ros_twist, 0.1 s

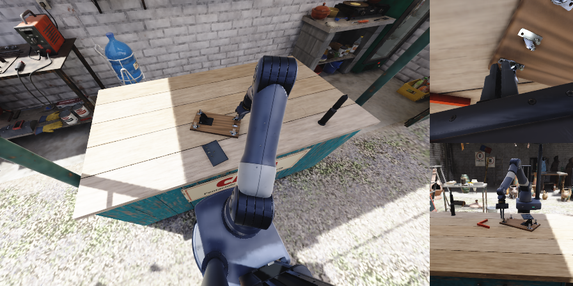R 579 -229 812, 27 5 -96, -19 98 0, 5. Base. Camera 9 130 1469, 54 -18 -82, -31 -95 0

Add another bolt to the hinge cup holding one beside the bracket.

twist: {linear: {x: -0.004, y: 0.002, z: -0.024}, angular: {x: 0.00, y: 0.00, z: 0.00}}
gripper: {position: 0.000}
cmd_vel: {linear: {x: 0.000, y: 0.000}, angular: {z: 0.00}}
